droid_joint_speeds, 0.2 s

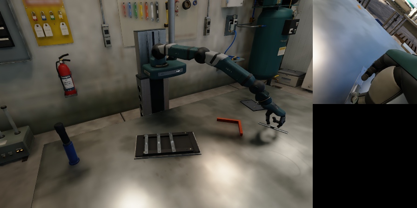R joints -25 84 35 22 8, 767 356 28, -1 9 -100, 95 32 2, 20, tips 15 23 125, 15 71 126, 6 44 74. Torso joints 645. Base. Camera 1212 -543 600, -81 35 -47, 42 91 -5

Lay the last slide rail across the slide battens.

[0.00, 0.07, -0.06, -0.01, 0.00, 0.79, 0.000, 0.000, 0.000, 0.000, 0.000, 0.000, 0.000, 0.000, 0.000, 0.000, 0.000, 0.000, 0.00]
